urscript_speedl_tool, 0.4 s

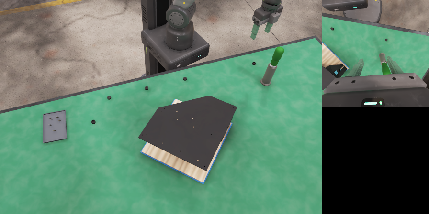R 414 804 954, -1 100 -1, 85 1 53, 70. Camera 1057, 0 81 58, 100 0 0

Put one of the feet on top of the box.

speedl(in_tool([0.032, 0.092, 0.211, 0.01, 0.00, 0.00]), a=5)
rq_move(139)
